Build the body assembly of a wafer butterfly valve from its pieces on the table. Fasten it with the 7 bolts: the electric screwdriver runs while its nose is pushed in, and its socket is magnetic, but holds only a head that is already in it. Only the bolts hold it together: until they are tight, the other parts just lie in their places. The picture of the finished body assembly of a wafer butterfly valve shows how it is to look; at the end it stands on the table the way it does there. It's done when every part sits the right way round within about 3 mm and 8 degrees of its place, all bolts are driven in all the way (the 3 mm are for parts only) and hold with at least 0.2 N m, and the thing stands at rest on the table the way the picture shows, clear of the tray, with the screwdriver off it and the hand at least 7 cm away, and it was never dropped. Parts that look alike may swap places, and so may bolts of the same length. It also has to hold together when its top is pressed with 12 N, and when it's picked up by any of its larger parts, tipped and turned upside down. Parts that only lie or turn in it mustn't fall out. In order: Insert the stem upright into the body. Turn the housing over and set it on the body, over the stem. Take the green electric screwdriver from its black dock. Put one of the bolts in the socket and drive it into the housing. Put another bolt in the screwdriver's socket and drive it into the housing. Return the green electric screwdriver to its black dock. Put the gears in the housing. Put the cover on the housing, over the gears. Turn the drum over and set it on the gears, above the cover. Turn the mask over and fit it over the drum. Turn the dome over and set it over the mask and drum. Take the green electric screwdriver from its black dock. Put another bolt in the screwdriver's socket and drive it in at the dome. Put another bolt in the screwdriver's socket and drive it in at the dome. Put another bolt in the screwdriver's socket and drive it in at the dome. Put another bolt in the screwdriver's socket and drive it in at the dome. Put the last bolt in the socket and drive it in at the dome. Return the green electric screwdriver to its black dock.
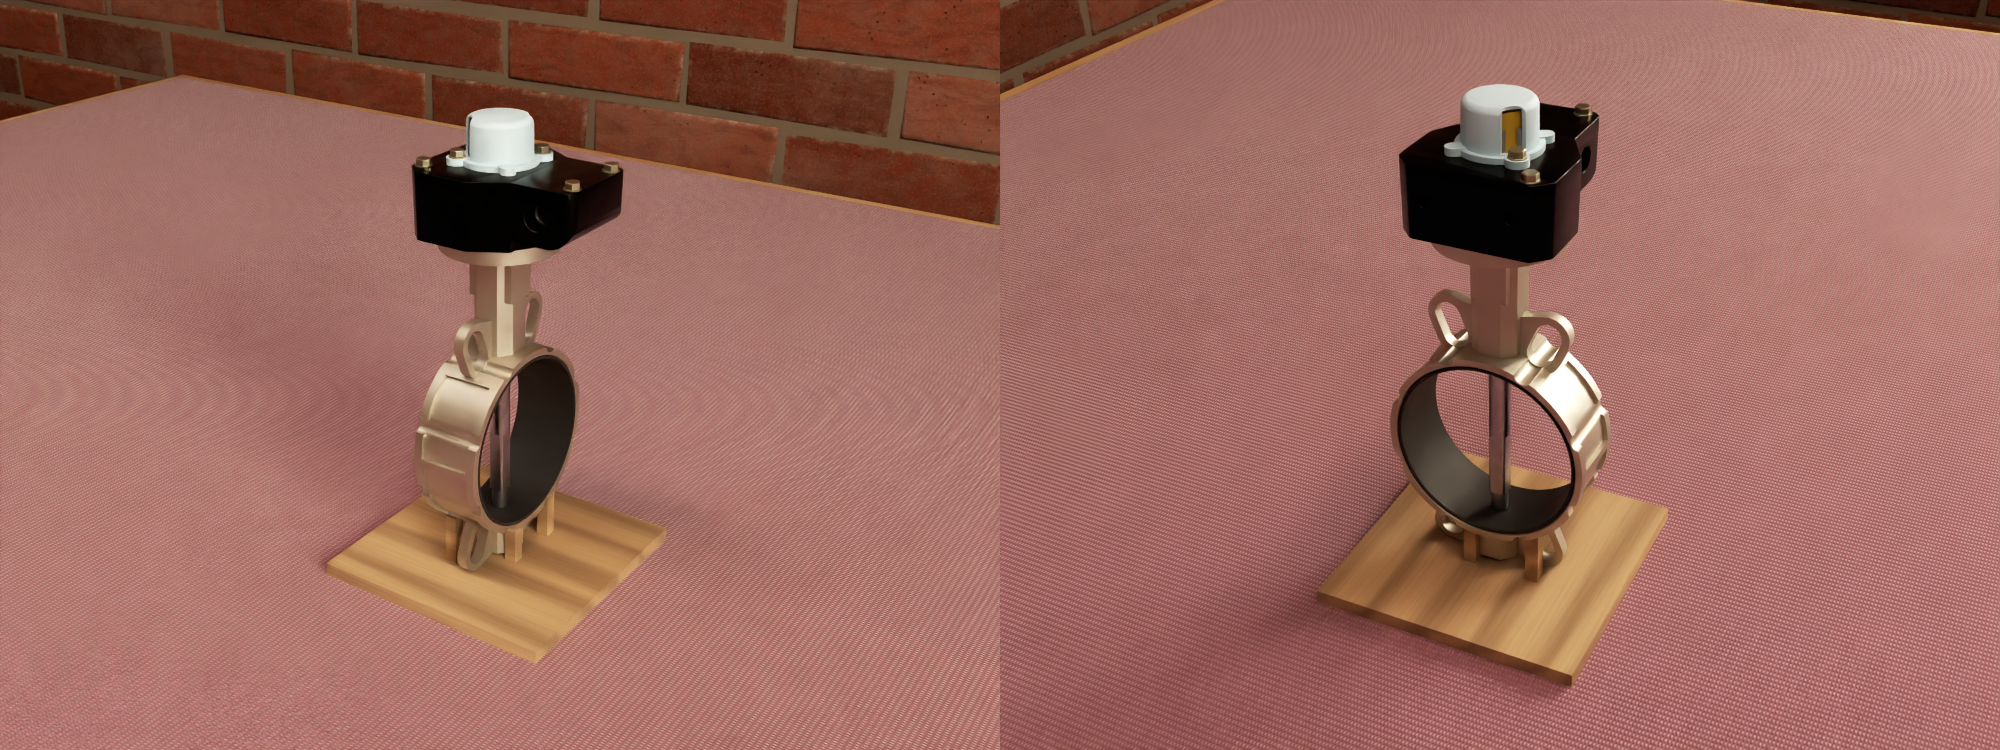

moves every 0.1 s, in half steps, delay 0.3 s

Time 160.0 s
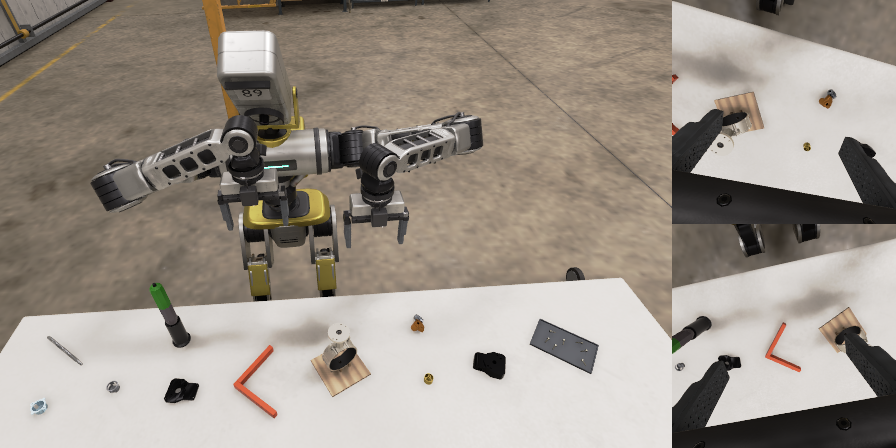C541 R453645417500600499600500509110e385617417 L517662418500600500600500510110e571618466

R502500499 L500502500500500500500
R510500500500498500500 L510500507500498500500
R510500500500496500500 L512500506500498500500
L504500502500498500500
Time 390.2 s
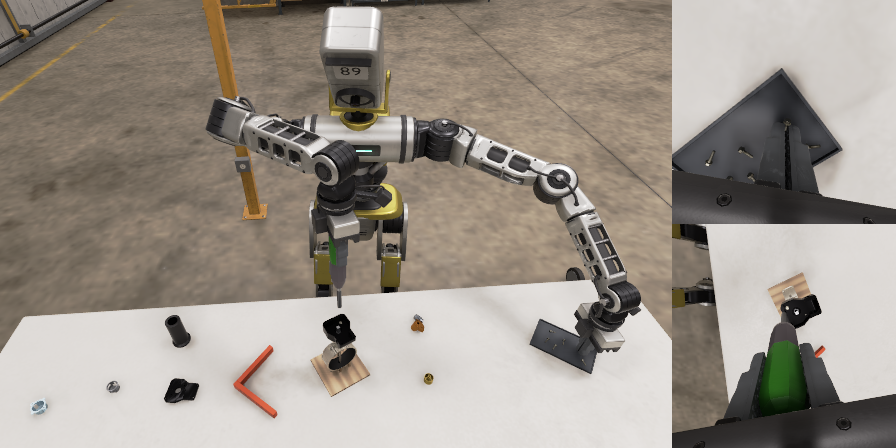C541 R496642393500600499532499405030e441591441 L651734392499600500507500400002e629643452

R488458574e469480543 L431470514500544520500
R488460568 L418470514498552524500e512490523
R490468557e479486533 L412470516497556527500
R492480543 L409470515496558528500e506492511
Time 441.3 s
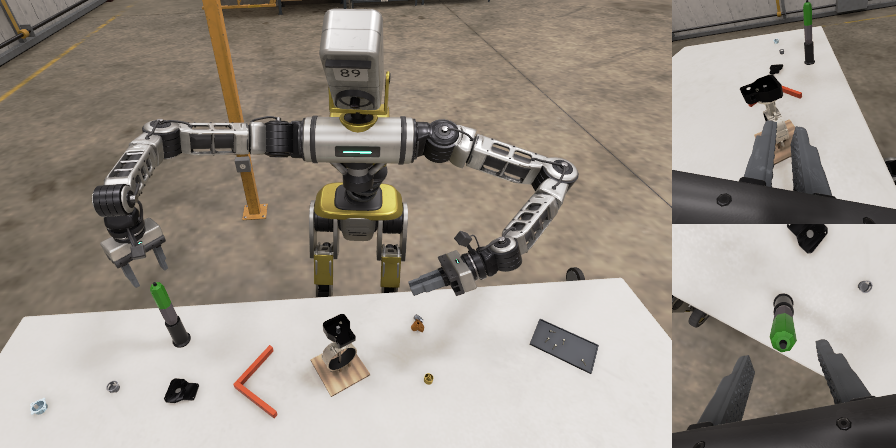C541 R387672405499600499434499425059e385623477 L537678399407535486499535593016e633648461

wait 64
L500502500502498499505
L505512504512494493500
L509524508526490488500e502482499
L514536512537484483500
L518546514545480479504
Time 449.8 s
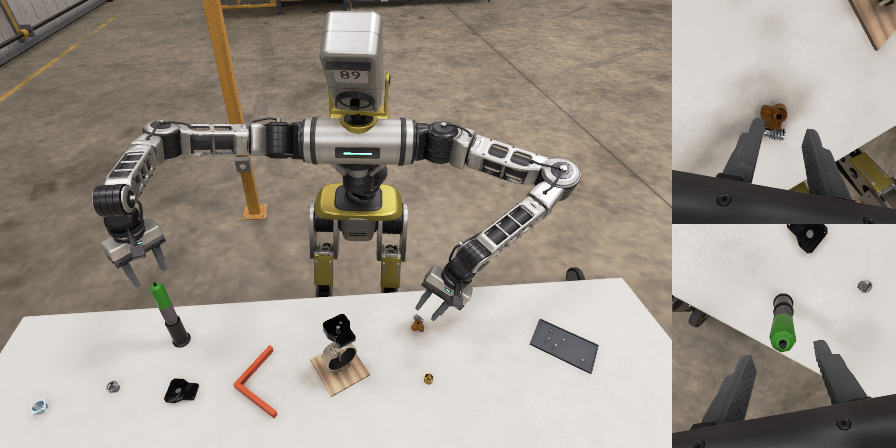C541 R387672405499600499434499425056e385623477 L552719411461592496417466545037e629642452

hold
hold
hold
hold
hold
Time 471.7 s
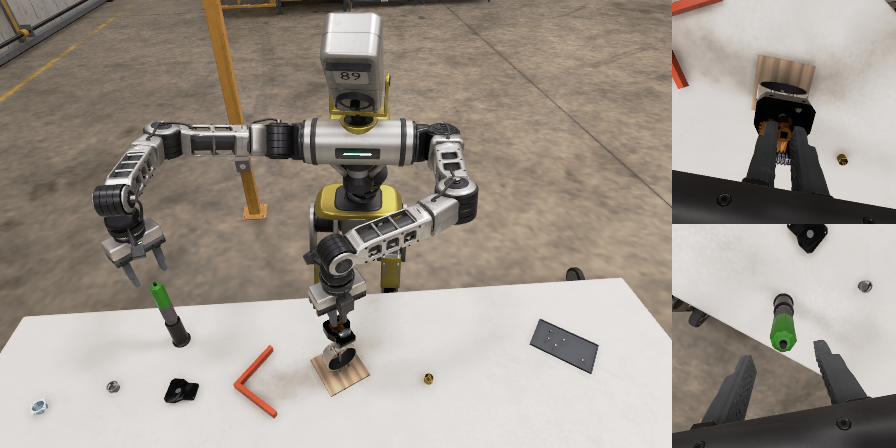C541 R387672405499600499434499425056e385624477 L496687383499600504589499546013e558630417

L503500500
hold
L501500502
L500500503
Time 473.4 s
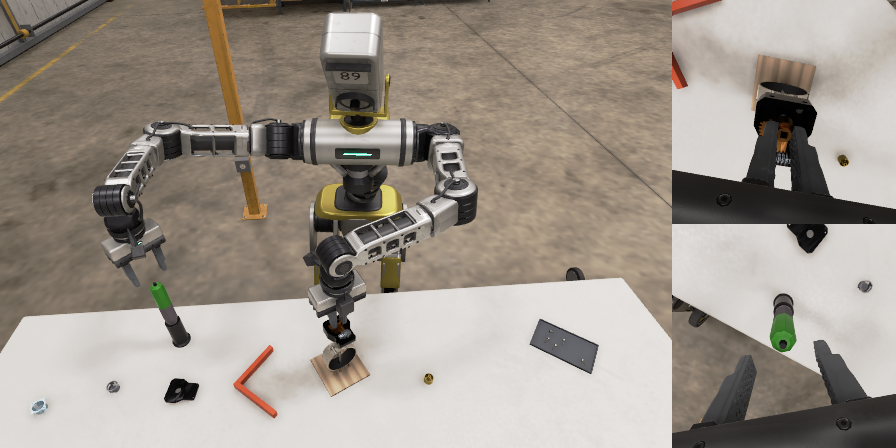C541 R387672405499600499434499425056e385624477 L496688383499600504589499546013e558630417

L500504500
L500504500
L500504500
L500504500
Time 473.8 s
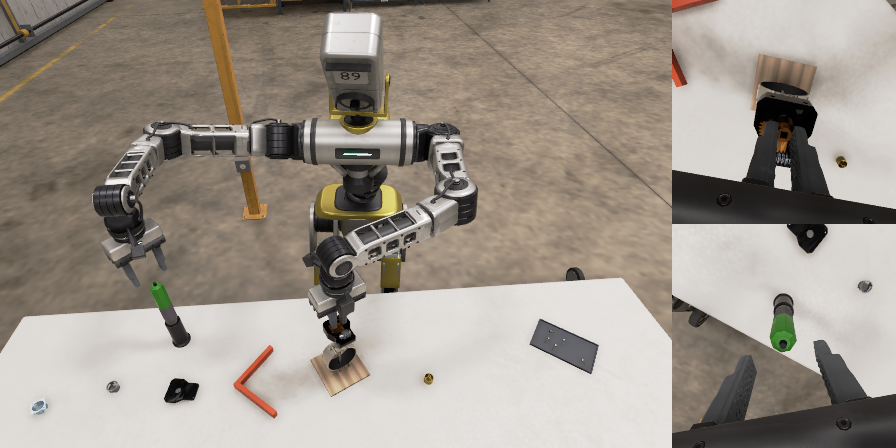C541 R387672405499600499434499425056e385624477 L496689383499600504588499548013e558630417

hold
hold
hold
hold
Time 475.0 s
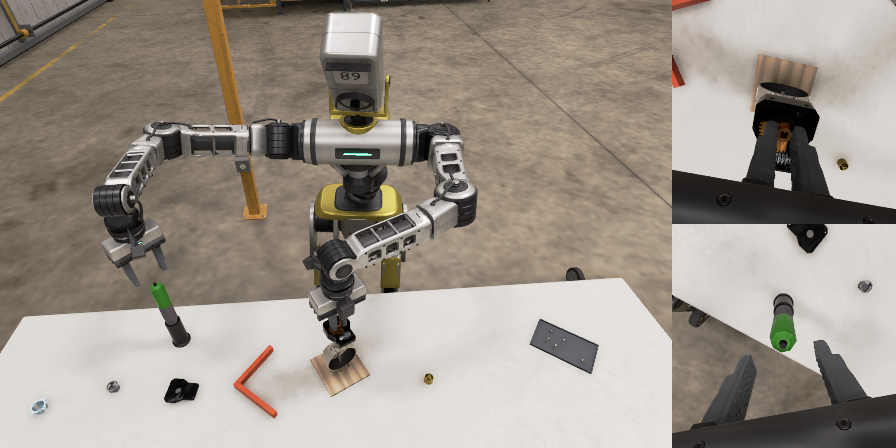C541 R387672405499600499434499425056e385624477 L496691383499600504588499548013e558631417

hold
L500504500
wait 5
L500506500500500500514
L500506500500500500510
hold
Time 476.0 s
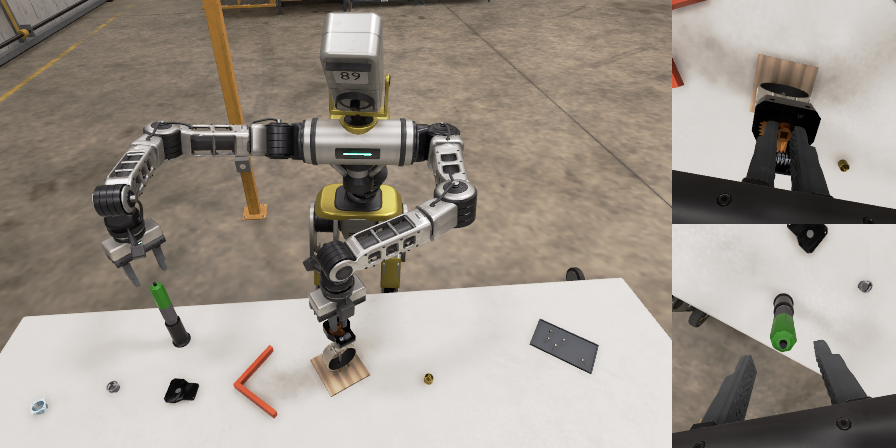C541 R387672405499600499434499425056e385624477 L495692383499600504588499548013e558632417

hold
L500498500
L500488500
L500474500
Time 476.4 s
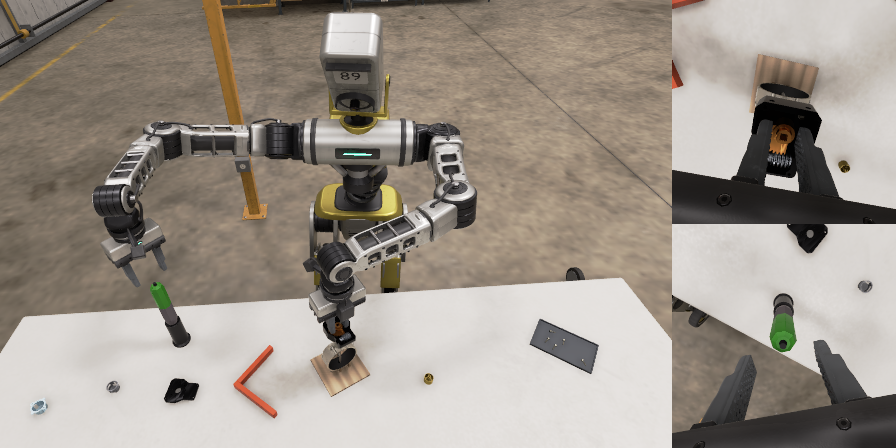C541 R387672405499600499434499425056e385624477 L495692383499600504588499548023e558632417

L500464500
L500460500
L500462500
L499466498e495476504
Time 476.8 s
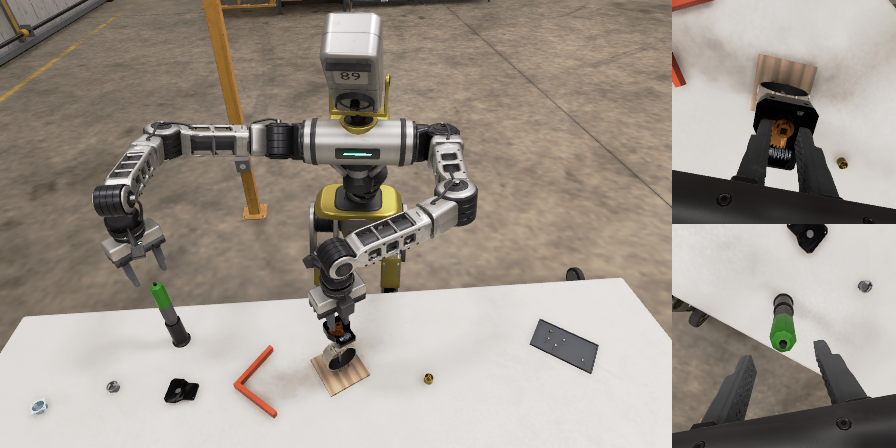C541 R387672405499600499434499425056e385624477 L495688383499600504588499548023e558630417

L500478500
hold
L500500500
hold
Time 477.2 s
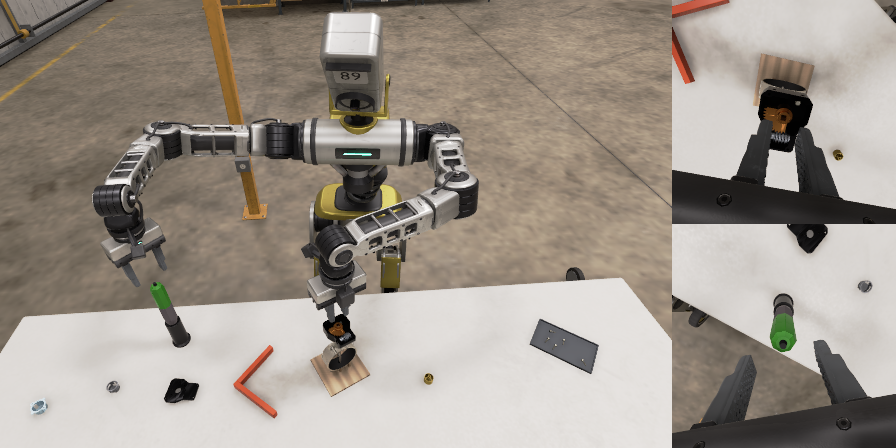C541 R387672405499600499434499425056e385624477 L495681383499600504588499548023e558626418

hold
hold
L500500500
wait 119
R500496500 L500494500
R500482500e500478500 L500482500e500482500
R500466500e500460500 L500466500e500464500
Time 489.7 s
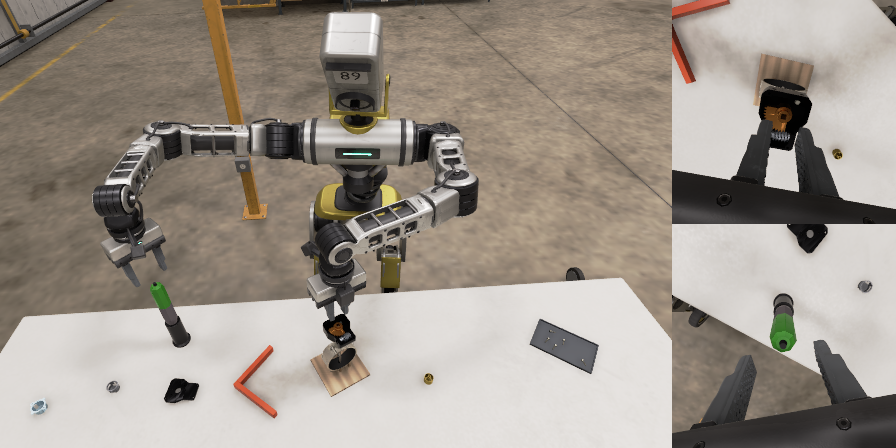C541 R387672405499600499434499425056e385624477 L495680383499600504588499548023e558626418

R500456500e500452500 L500458500e500456500
R500458500e500458500 L500460500e500458500
R500468500e500466500 L500468500
R500484500 L500482500
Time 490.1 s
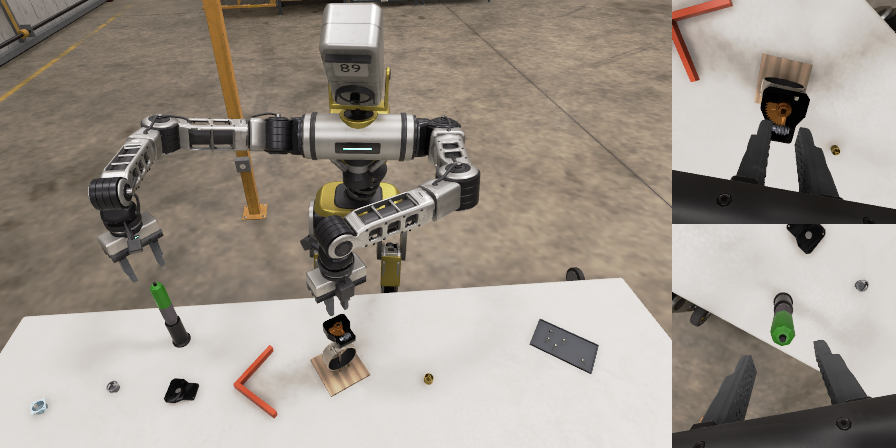C541 R387666405499600499434499425056e385619477 L495675383499600504588499548023e558621418

hold
R500500500
hold
hold
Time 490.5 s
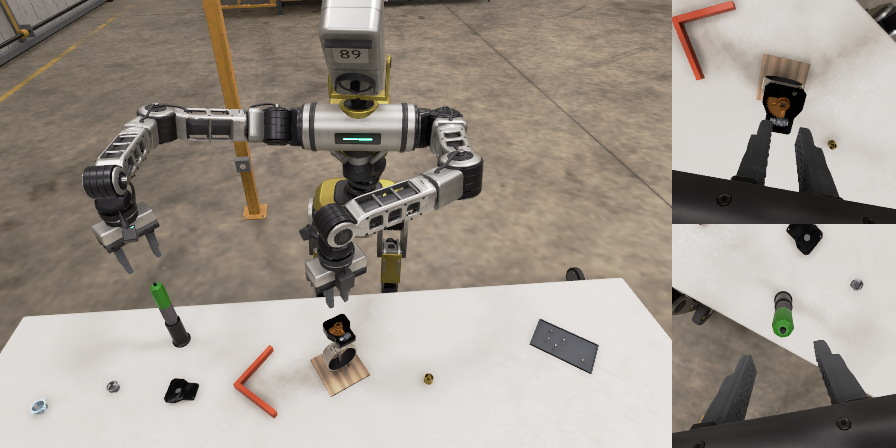C541 R387661405499600499434499425056e385612477 L495669383499600504588499548023e558614418

L500500500
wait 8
R502500499 B500500503
R508500491500498500500 L509500498500498500500 B500500512
R521500477500494500500 L523500498500494500500 B500500526
R534498462501492502500 L542500496500490500500 B500500540
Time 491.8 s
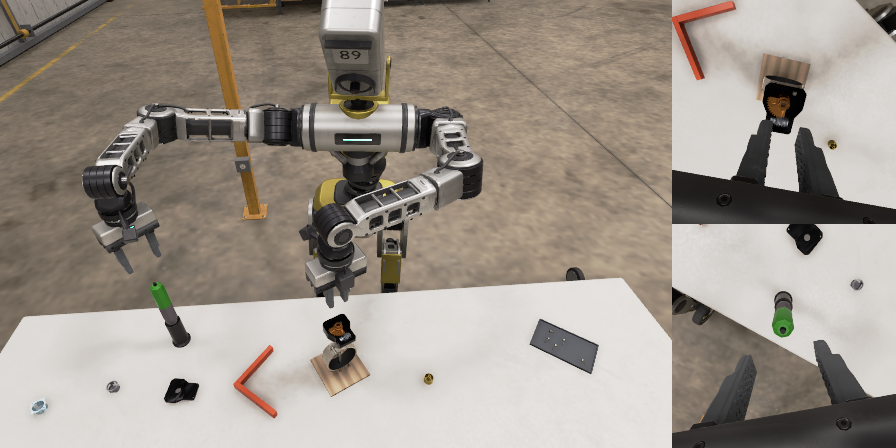C541 R387661405499600499434499425056e385613477 L496669383499600504588499548023e558615418

R545498454501490502500 L550500497500488500500 B500500552
R548500457500488500500 L549500499500490500500 B500500561
R541500467500490500500 L542500503500490500500 B500500568
R532500476498492501500 L532500506500492500500 B500500571
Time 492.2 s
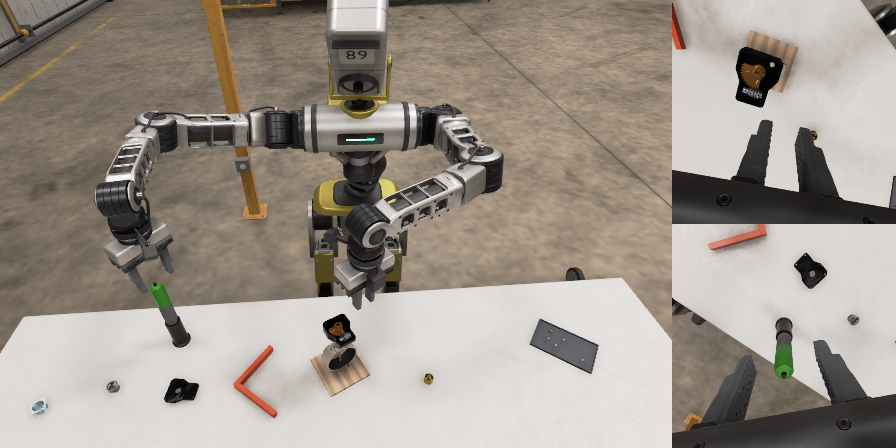C541 R407661385499600500447499415056e394610455 L517669382499600503577499563023e575614424

R525500487 L521500505 B500500571
R511498494499498498500 L510500503503498500500 B500500569
R498498501 L497500500 B500500563
R483500508500504500500 L486500495500502500500 B500500554
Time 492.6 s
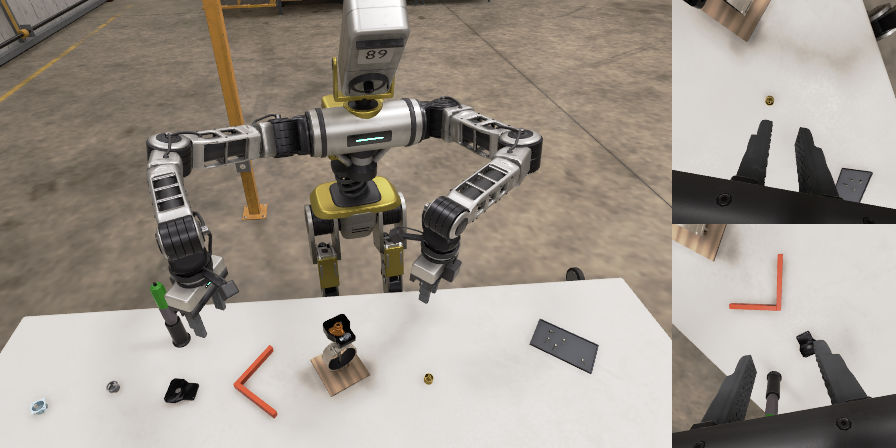C541 R440661363499600499470499405056e408609432 L547669387498600503560499580023e594614438

R468500511500506500500 L476500491499506498500 B500500543
R455500513500508500500 L466500485500510500500 B500500531
R445500516500510500500 L459500481500510500500 B500500517
R439502518500512500500 L455498479500510500500
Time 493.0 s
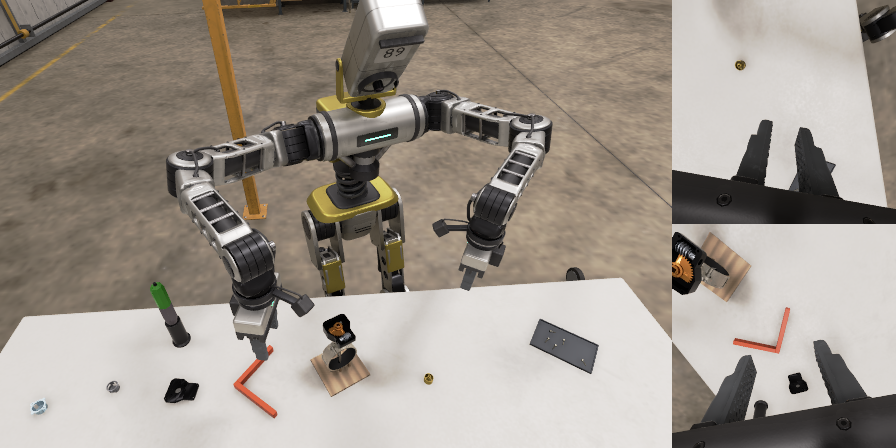C541 R466661353499600499486499401056e425609414 L568669395497600503545499589023e605614455

R441502518500510500500 L457498479500510500500
R458500514500508500500 L469500485500508500500
R480500507 L485502494499504498500
R492498503 L496500498
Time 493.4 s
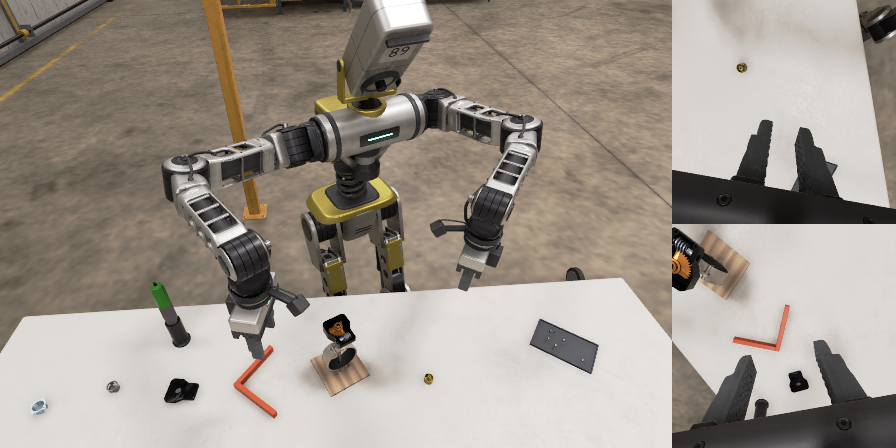C541 R459661355499600499482499402056e420612415 L562669393497600503549499587023e599615455

L499500498500502500500
R500500500
hold
hold
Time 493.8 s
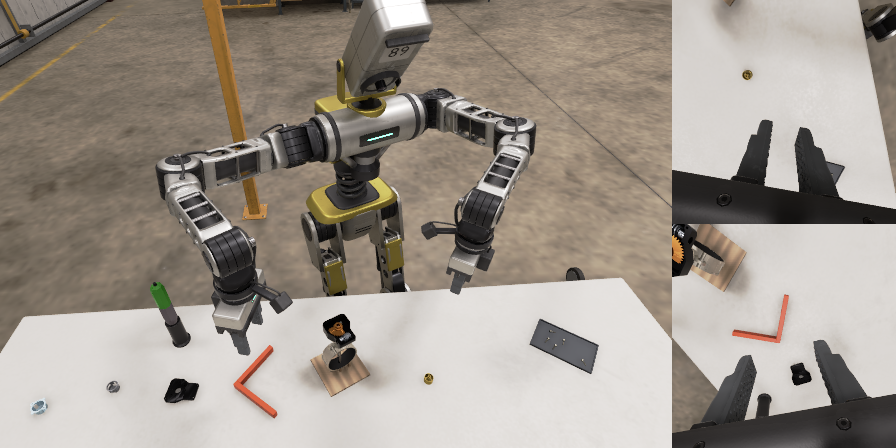C541 R456661356499600499481499402056e418613417 L561669392498600503551499586023e597615454

hold
hold
hold
hold
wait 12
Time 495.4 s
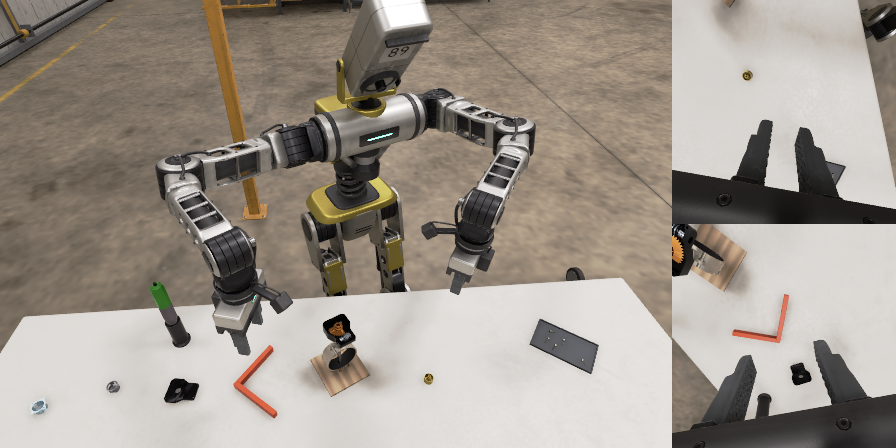C541 R456661356499600499481499402056e418613417 L560669392497600503551499586023e596615454

R496504501500508500505
R485514504500522500500
R472526506500536500500
R465534506500548500500
R460538507500558500500
R457542509500562500500
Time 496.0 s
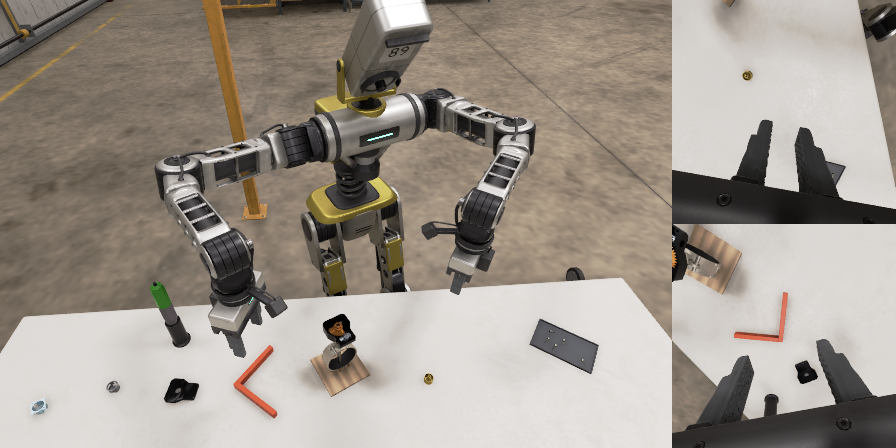C541 R454663357499600499470499405061e417614418 L561669392497600503551499586023e596615454

R456544511500562500503
R453542507500564500500
R453542507500564500505
R456542508500564500500
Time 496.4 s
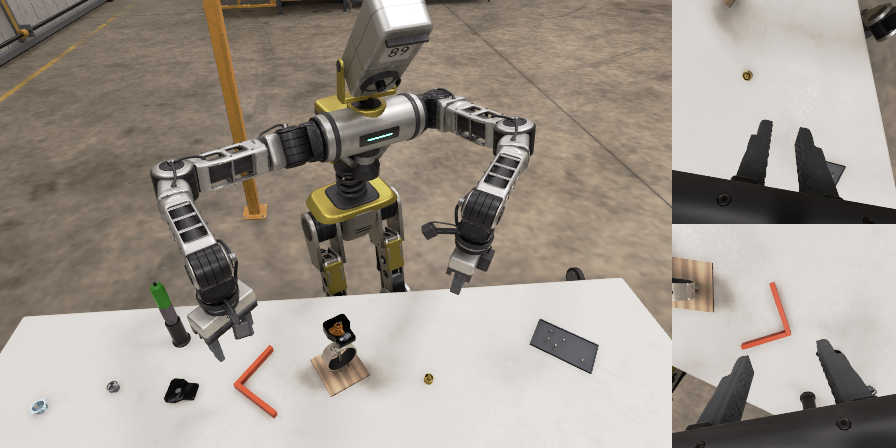C541 R444673359499600499428499431061e411620423 L560669392497600503551499586023e596615454

R456542508500564500500
R455540506498564501500
R453540507498562501504
R454540509500562500500
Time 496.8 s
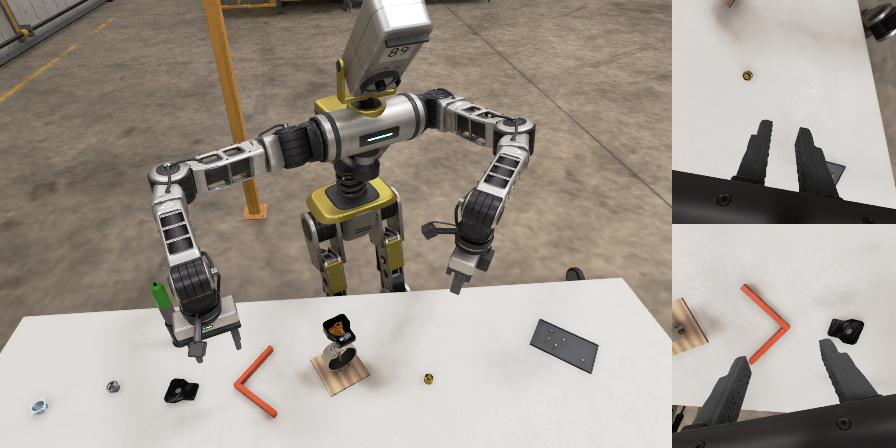C541 R435681360499600500405499468066e408623426 L560669392497600503551499586023e596615454

R456542511500564500500
R457542509500564500500
R454542509500564500504
R453542507500564500500
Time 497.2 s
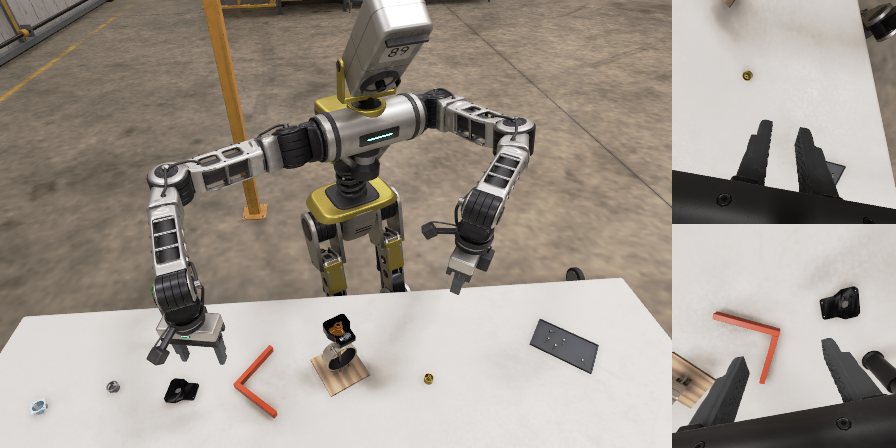C541 R425690362499600500401499515070e405626430 L560669392497600503551499586023e596615454

R453542507500564500500
R454542509500564500500
R454542509498562501504
R456540508498562501500
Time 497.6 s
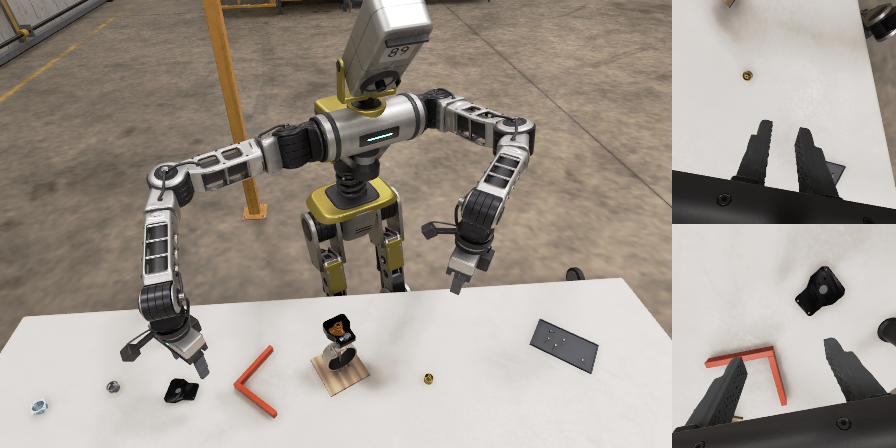C541 R413701364499600500424500565074e403628433 L560669392497600503551499586023e596615454

R456540508500564500500
R456542508500562500500
R458542507500558500504
R465540506500550500500
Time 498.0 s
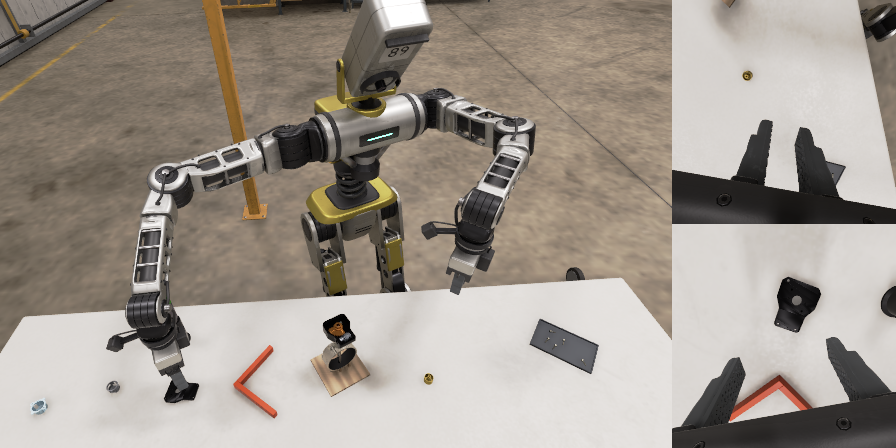C541 R405709366499600500458500591078e403629434 L560669392497600503551499586023e596615454

R474538505498538501500
R482536503498526501500
R490530503500514500500
R496524501
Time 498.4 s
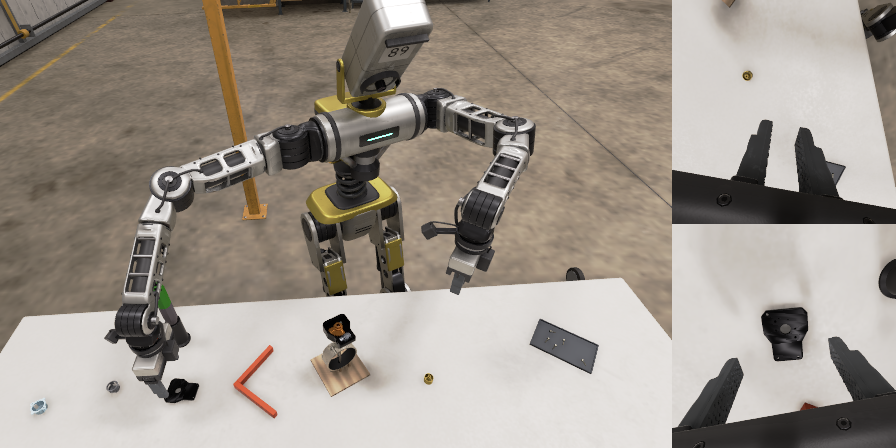C541 R396718368500600500498500600082e404630431 L560669392497600503551499586023e596615454

R500518500
R502508499500500500500
R500502500
R500500500
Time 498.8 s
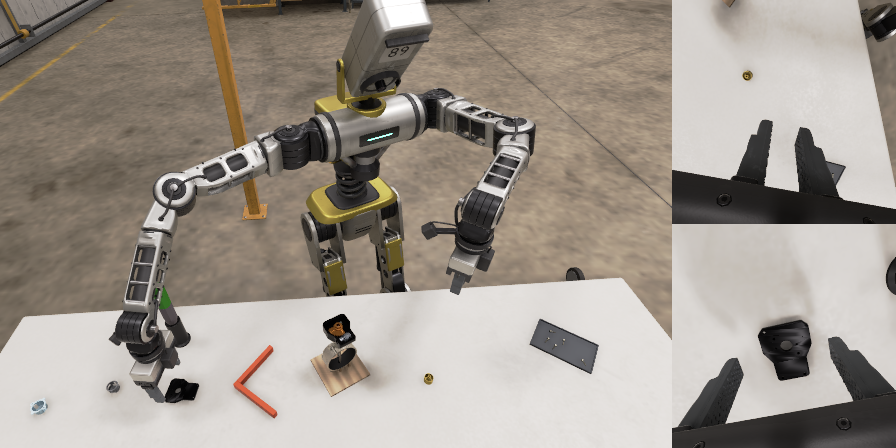C541 R394724368500600500507500600082e406631428 L560669392497600503551499586023e596615454

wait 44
R500502500500500500495
R500512500
R500522500500500500491
R500528500
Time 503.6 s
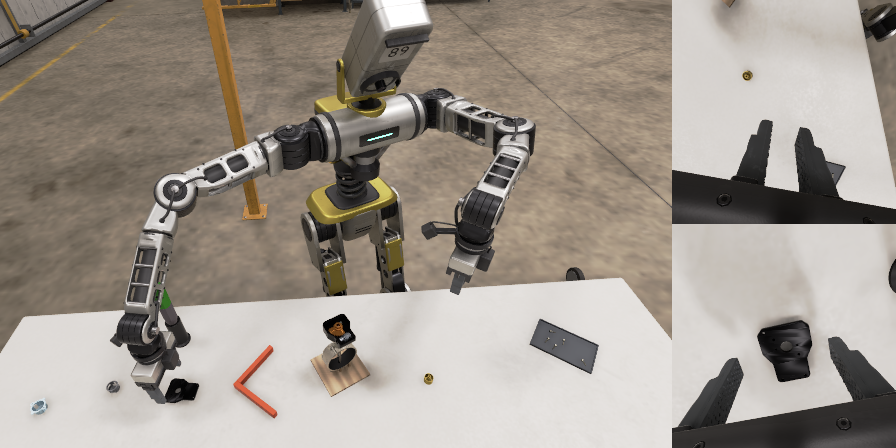C541 R394725368499600500507500600082e407631427 L560669392497600503551499586023e596615454

R500530500500500500497
R501528502
R500524500
R500518500
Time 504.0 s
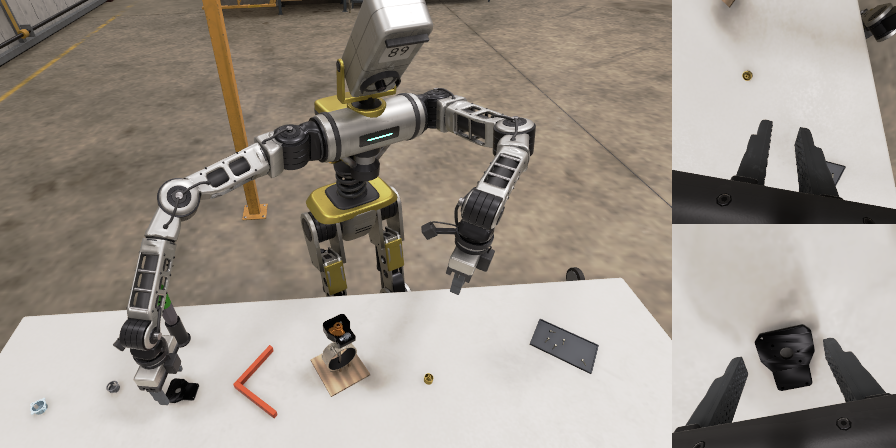C541 R394730368500600500507500600069e409633425 L560669392497600503551499586023e596615454

R500512500
R500506500
R500502500
hold
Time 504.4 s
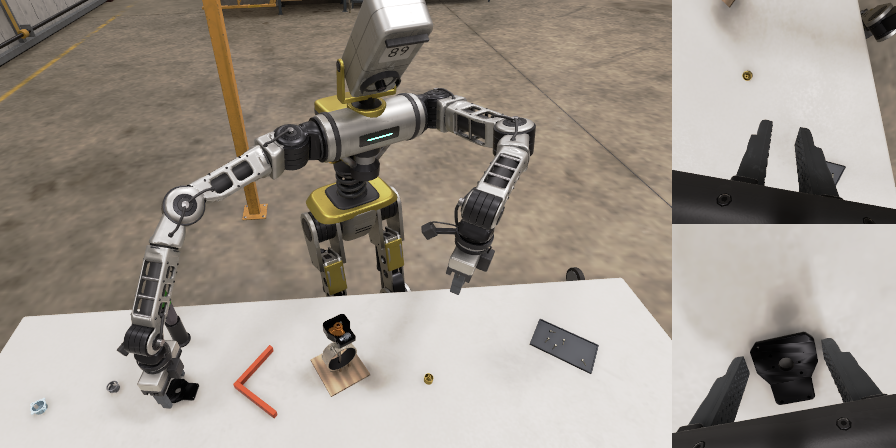C541 R394735368500600500507500600070e411635423 L560669392497600503551499586023e596615454

R500500500500500500460
R500500500500500500460
R500500500500500500460
R500500500500500500490
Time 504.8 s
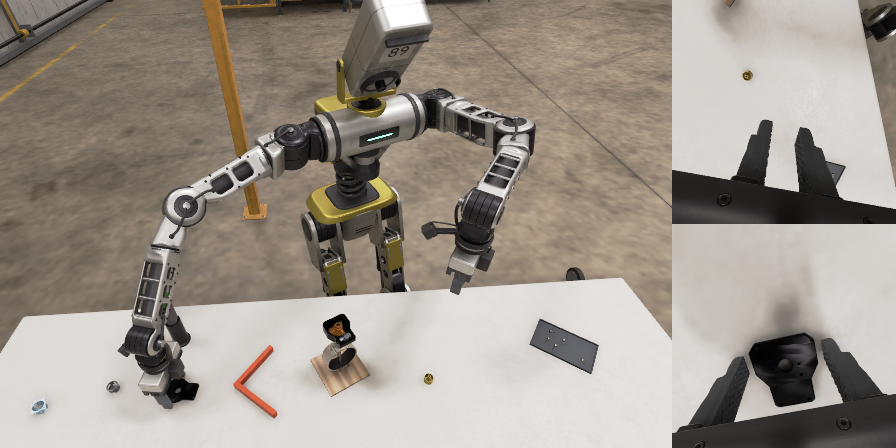C541 R395735368500600500507500600068e412636422 L560669392497600503551499586023e596615454

R500500500500500500490
R500500500500500500490
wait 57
R500490500
R502474499e483492518
R504462499500494500500
R508454497500486500500
R515454494500474500500
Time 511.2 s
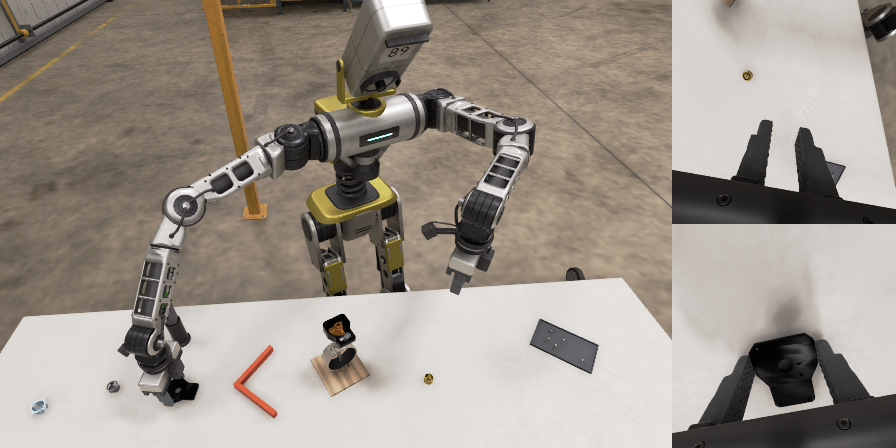C541 R394734368500600500507500600058e411635423 L560669392497600503551499586023e596615454

R522460493500460500500
R530466490500450500500
R536470488500442500500
R538470487500438500500
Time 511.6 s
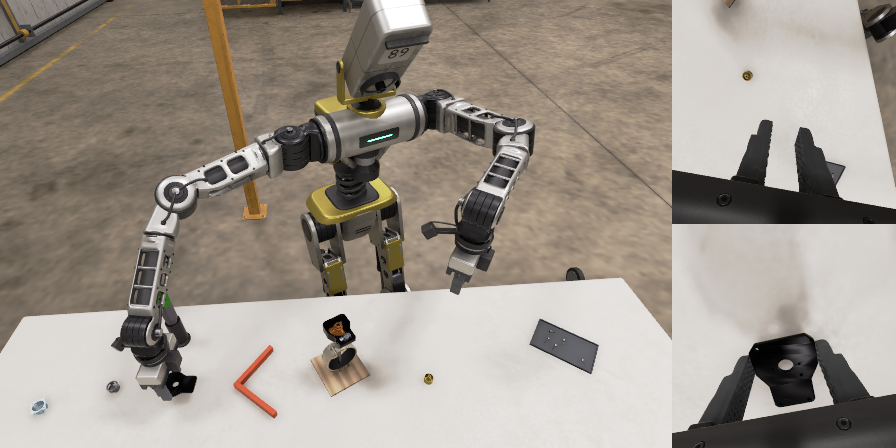C541 R396725367499600500496500600058e407632428 L560669392497600503551499586023e596615454

R536470488502438499500
R536470488502438499500
R538472487500436500500
R538470487500436500500
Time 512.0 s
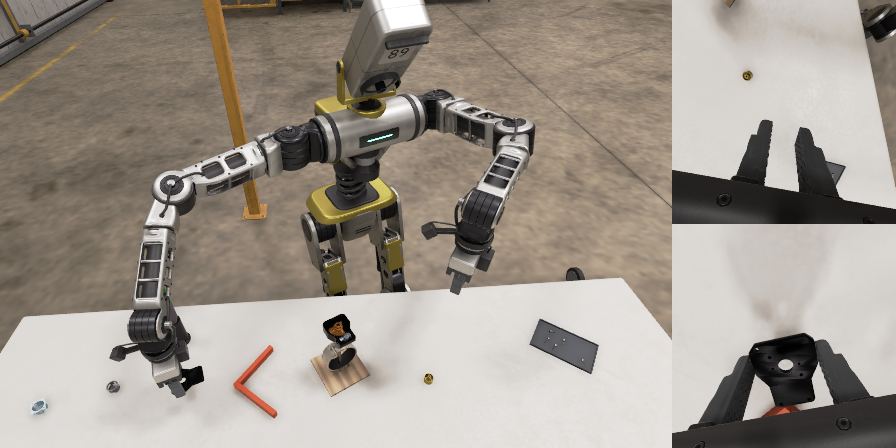C541 R404718365499600499455500589058e405631429 L560669392497600503551499586023e596615454

R536470485499438498500
R536472485499438498500
R538472487500438500500
R538472487500438500500
